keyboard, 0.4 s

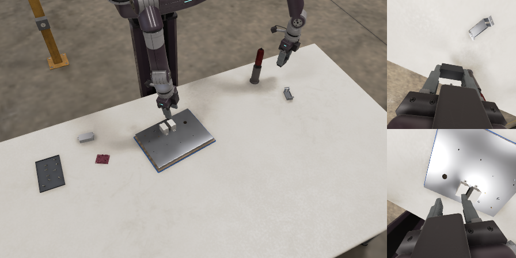R -77 1097 937, 13 99 7, -39 12 -92, 47. L 446 1073 1247, -8 100 -3, -65 -7 -75, 51. Base. Camera 1193, 1 79 61, 100 -2 0

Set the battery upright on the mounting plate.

R> r15 w20 i11 e37 x2 L> a69 r30 s51 k5 e18 j4 x10
